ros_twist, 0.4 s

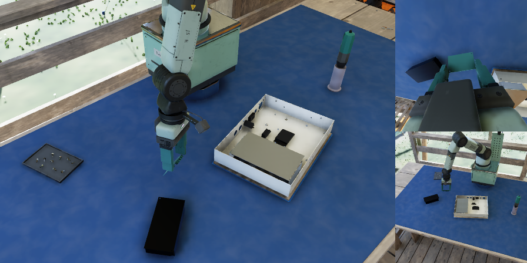R 307 -335 87, 10 -10 -99, -42 90 -13, 66. Camera 876 -760 830, -55 49 -68, 67 74 0

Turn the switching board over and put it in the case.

twist: {linear: {x: 0.016, y: 0.041, z: -0.001}, angular: {x: 0.41, y: -0.53, z: 0.20}}
gripper: {position: 0.056}
